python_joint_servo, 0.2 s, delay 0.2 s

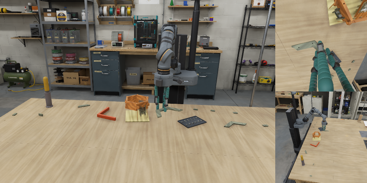R joints 11 -4 32 92 -17 65 27, 607 -79 125, 1 0 -100, -79 -62 -1, 35. Torso joints 681. Base. Camera 1678 -116 595, -94 -9 -33, -10 100 0
arm.servo_j([0.191, -0.062, 0.559, 1.612, -0.305, 1.134, 0.470])
arm.gripper.move(0.035)
torso.move(0.681)
base.move(0.000, 0.000, 0.000)

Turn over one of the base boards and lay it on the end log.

arm.servo_j([0.125, 0.075, 0.427, 1.614, -0.362, 1.293, 1.044])
arm.gripper.move(0.030)
